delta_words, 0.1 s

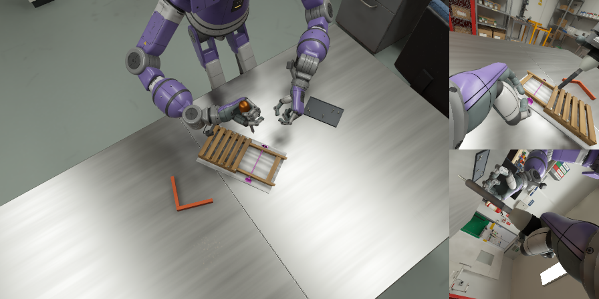R 93 846 525, 79 -12 -60, 59 -13 80, 0, tips 35 64 103, 20 37 70, 6 35 69, -9 32 63. L 165 999 631, -72 64 -28, -39 -2 92, 3, tips 18 -34 106, 18 -61 107, 6 -43 73, -10 -40 65. Base. Camera 1100, -3 89 45, 100 3 0

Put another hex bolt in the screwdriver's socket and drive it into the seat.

R left 50 down 12 near 20 tipnear 8 cw 3 tipleft 10t498505497i501509486m499510487r499512491 L left 28 down 10 near 12 tipaway 2 cw 3 tipright 8 open 1t500501500i500500500m500500501r500500501 B500500500
